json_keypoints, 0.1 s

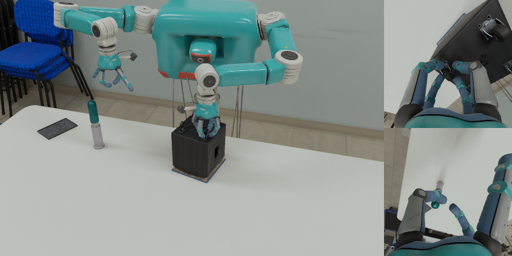R 403 -294 1060, 1 0 -100, 91 -42 1, 11, tips 0 -12 111, 97 0 108, 0 13 111, -96 0 108. L 493 71 952, 0 -1 -100, -32 -95 0, 26, tips 0 20 123, 19 0 123, 0 -19 123, -23 0 123. Base. Camera 1586 237 1693, -82 -16 -55, -19 98 -1
{"right": {"points": [402.5, -294.0, 1179.5, 389.4, -287.3, 1059.4, 417.5, -300.2, 1059.6], "thumb": [0.0, -11.8, 111.0], "index": [96.6, 0.0, 108.1], "middle": [0.0, 12.6, 111.2], "ring": [-96.4, 0.0, 108.3]}, "left": {"points": [492.6, 71.7, 1071.9, 485.4, 49.4, 952.0, 500.1, 92.7, 951.8], "thumb": [0.0, 20.3, 122.8], "index": [19.0, 0.0, 123.1], "middle": [0.0, -18.8, 123.0], "ring": [-22.5, 0.0, 123.2]}, "base": [0.0, 0.0, 0.000]}

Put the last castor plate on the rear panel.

{"right": {"points": [402.7, -294.0, 1179.4, 389.5, -287.2, 1059.3, 417.9, -300.3, 1059.5], "thumb": [0.0, -12.0, 111.0], "index": [96.5, 0.0, 107.9], "middle": [0.0, 12.7, 110.9], "ring": [-96.6, 0.0, 108.8]}, "left": {"points": [492.9, 71.8, 1071.5, 483.0, 41.8, 951.7, 502.9, 100.4, 951.4], "thumb": [0.0, 27.8, 122.7], "index": [31.6, 0.0, 123.0], "middle": [0.0, -27.7, 122.9], "ring": [-28.2, 0.0, 123.1]}, "base": [0.1, 0.0, 0.000]}
